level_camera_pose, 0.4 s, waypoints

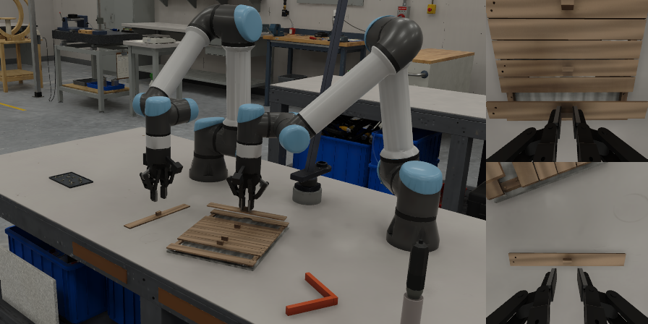R -245 617 1674, 0 100 0, -64 0 -77, 32. L 29 619 1614, -1 100 -1, -93 -1 38, 17. Camera 698, 1 29 96, 100 -3 0
R439654669500600500436500423032 L507655653499600499407499538017

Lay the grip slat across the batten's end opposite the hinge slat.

R439654669499600500436499423032 L507658653498600499407498538000
